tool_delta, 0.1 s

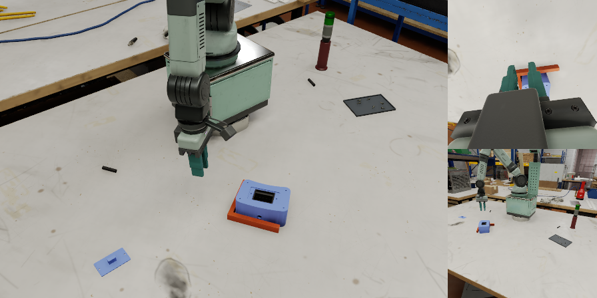R -58 688 740, 7 100 -1, 30 -1 95, 21. Camera 816, 0 65 76, 100 0 0

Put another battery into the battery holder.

R549502494500497501500
